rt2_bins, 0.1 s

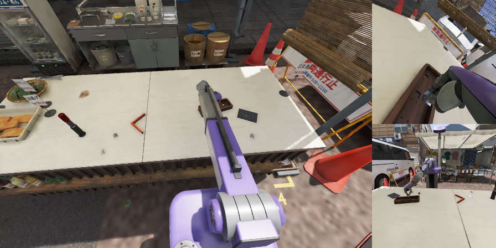R 803 -129 840, -2 -7 -100, 22 -97 6, 0, tips 16 42 121, 24 56 121, 7 56 122, -8 29 67, -17 31 59. Base. Head -5 54. Camera 30 164 1653, 58 -5 -81, -9 -100 0

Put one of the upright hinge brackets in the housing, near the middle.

0 129 127 126 129 128 129 255 128 128 128 128 128 128 128 128 128 128 128 128 128 128 128 128 128 128 128 128
